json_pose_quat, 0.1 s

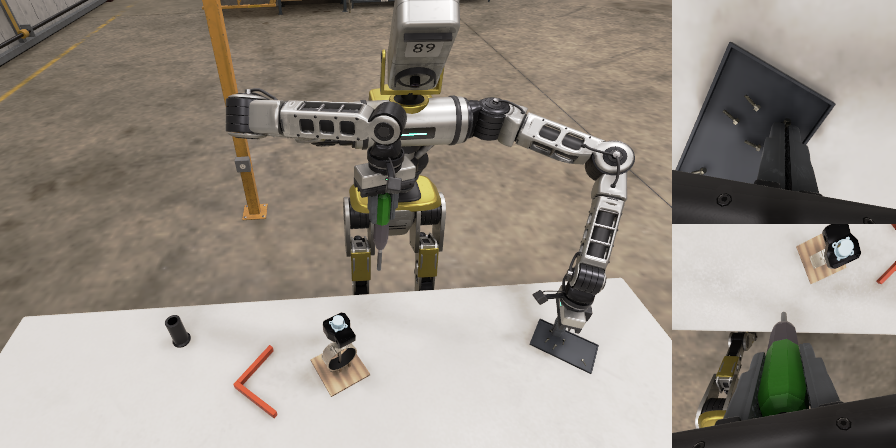R 376 -112 406, 1 0 -100, 26 -97 0, 30. L 431 369 15, 0 -1 -100, -93 37 0, 2. Base. Camera 1019 -227 944, -76 2 -65, 5 100 -3
{"right": {"position": [0.376, -0.112, 0.406], "rotation": [0.001, 0.991, 0.130, 0.006], "gripper": 0.030}, "left": {"position": [0.431, 0.369, 0.015], "rotation": [0.002, 0.563, -0.827, 0.002], "gripper": 0.002}, "base": [0.000, 0.000, 0.000]}

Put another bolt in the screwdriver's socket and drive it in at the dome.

{"right": {"position": [0.376, -0.111, 0.407], "gripper": 0.001}, "left": {"position": [0.431, 0.369, 0.024], "gripper": 0.000}}
